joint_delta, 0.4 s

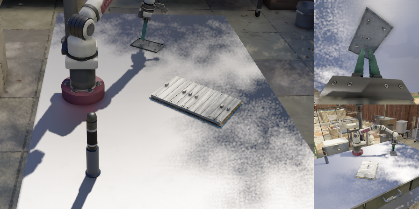R joints -55 63 56 -15 76 -141, 280 447 49, -11 1 -99, -14 -99 1, 11. Camera 69 -1439 925, 13 82 -56, 99 -12 7

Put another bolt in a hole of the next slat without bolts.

R543579378539623381500
